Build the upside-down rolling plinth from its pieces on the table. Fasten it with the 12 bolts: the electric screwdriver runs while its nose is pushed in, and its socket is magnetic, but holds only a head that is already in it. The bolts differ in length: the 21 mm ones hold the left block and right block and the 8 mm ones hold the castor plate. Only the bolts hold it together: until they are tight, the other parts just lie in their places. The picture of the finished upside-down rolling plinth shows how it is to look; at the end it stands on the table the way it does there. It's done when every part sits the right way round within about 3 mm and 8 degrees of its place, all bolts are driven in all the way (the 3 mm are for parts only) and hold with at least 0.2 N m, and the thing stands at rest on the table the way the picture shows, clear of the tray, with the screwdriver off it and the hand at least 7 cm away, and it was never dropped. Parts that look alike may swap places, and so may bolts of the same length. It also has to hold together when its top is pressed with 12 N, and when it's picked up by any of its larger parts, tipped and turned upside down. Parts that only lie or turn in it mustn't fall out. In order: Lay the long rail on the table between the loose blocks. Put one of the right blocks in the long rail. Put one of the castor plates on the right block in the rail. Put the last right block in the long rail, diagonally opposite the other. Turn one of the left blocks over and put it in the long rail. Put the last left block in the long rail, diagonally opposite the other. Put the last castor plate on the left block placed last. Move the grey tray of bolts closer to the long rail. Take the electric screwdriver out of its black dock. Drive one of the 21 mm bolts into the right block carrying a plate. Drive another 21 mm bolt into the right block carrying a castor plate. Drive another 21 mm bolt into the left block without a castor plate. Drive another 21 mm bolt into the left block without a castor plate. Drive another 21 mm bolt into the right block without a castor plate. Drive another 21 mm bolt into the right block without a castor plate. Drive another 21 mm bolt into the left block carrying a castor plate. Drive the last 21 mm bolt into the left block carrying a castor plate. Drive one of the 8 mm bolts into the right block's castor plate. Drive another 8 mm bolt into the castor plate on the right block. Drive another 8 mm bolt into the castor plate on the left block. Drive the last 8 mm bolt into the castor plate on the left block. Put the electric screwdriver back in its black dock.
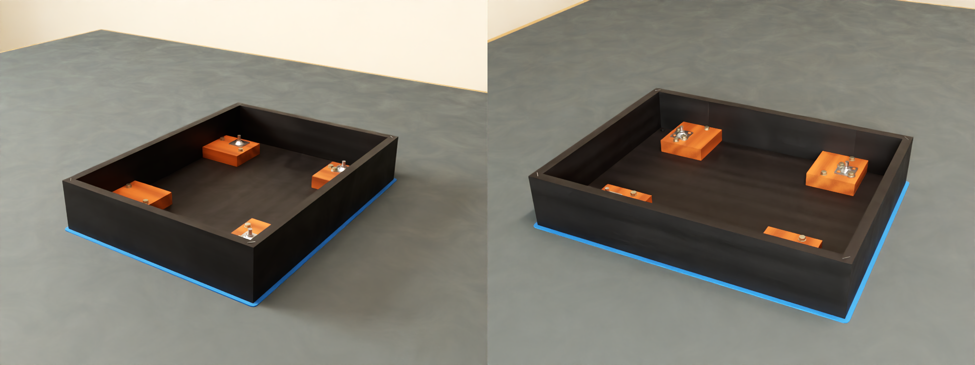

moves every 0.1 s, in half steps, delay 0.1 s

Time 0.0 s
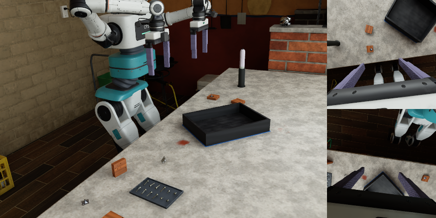C522 R493593594501600499547500588128e419517580 L544591658501600501452501412128e556541730

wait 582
R500504500 L500504500
R500514500e500514500 L500514500
R500532500e500532500 L500532500e500532500
R500542500e500546500 L500542500e500544500
R500544500e498546501 L500544500e500546500
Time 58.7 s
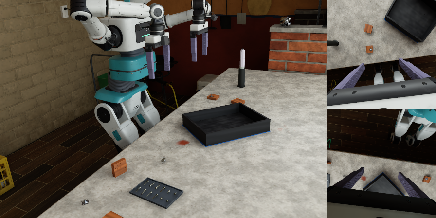C522 R493600594501600499547500588128e419523580 L544598658501600501452501412128e556547730

R500536500e499538503 L500536500
R500522500 L500522500
hold
L500502500
hold
